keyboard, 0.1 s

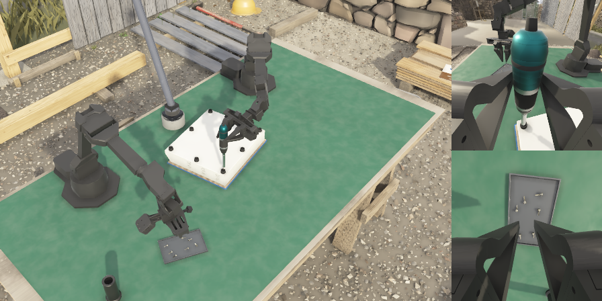R -163 1190 919, 10 99 10, 49 4 -87, 20. L -23 1043 1204, -71 25 -65, -68 0 74, 31. Camera 1271, -1 67 74, 100 1 0

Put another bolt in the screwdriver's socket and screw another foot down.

R> d5 f11 s4 k2 q1 j2 L> x4
